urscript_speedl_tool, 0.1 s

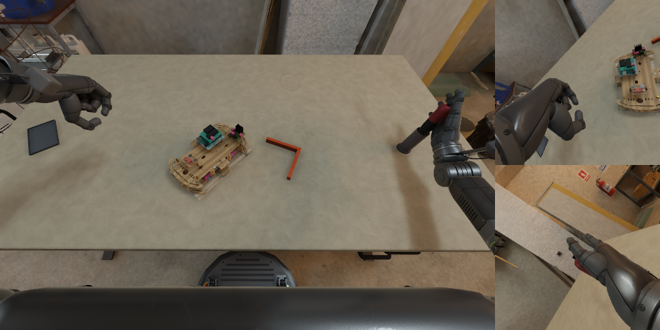R 544 408 468, -57 -16 81, 82 -8 56, 48, tips 69 88 86, 34 146 94, 6 155 99, -23 148 94, -49 122 85. L -331 324 320, 0 100 0, -18 0 -98, 4, tips 18 -33 107, 19 -60 107, 6 -44 74, -10 -41 66, -21 -39 60. Base. Head 0 55. Camera 582, 0 85 52, 100 0 0

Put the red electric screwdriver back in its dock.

speedl(in_tool([0.000, 0.000, 0.000, 0.00, 0.00, 0.00]), a=5) # right
rq_move(122) # right
set_thumb([0.000, 0.000, 0.000]) # right
set_index([0.000, 0.000, 0.000]) # right
set_middle([0.000, 0.000, 0.000]) # right
set_ring([0.000, 0.000, 0.000]) # right
set_little([0.000, 0.000, 0.000]) # right
speedl(in_tool([0.000, 0.000, 0.000, 0.00, 0.00, 0.00]), a=5) # left
rq_move(244) # left
set_thumb([0.000, 0.000, 0.000]) # left
set_index([0.000, 0.000, 0.000]) # left
set_middle([0.000, 0.000, 0.000]) # left
set_ring([0.000, 0.000, 0.000]) # left
set_little([0.000, 0.000, 0.000]) # left
set_base([0.000, 0.000, 0.00])
set_head([0.00, 0.00])
